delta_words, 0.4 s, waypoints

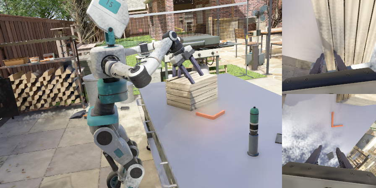R 266 317 1236, 50 87 -1, 76 -43 48, 62. L 224 414 1743, -15 97 -20, 62 -6 -78, 41. Base. Camera 1380, -3 29 96, 99 11 0

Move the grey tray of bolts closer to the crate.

R right 0 L down 4 tipaway 0 open 14 B500500500
